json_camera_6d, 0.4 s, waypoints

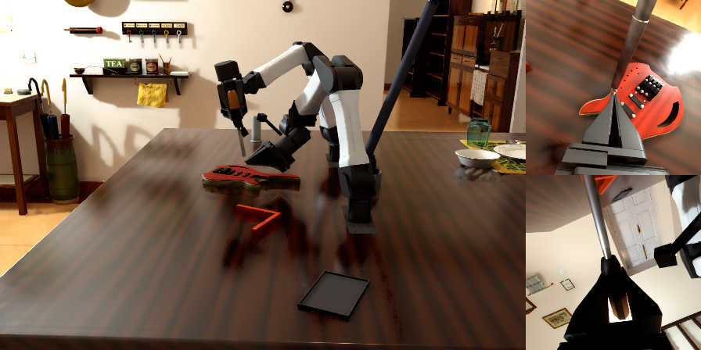R -78 -173 1571, 13 35 -93, 98 -20 6, 27. L -42 -43 1624, -76 65 -1, -23 -26 94, 1. Camera 1262, 1 -96 -28
{"right": {"position": [-0.078, -0.173, 1.571], "rotation": [0.167, 0.913, 0.371, 0.978, -0.202, 0.057], "gripper": 0.027}, "left": {"position": [-0.042, -0.043, 1.624], "rotation": [-0.601, -0.717, -0.353, -0.234, -0.264, 0.936], "gripper": 0.001}}

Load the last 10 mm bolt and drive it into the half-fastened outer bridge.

{"right": {"position": [-0.078, -0.168, 1.575], "rotation": [0.168, 0.912, 0.374, 0.978, -0.203, 0.055], "gripper": 0.018}, "left": {"position": [-0.042, -0.043, 1.624], "rotation": [-0.604, -0.715, -0.351, -0.236, -0.260, 0.936], "gripper": 0.000}}
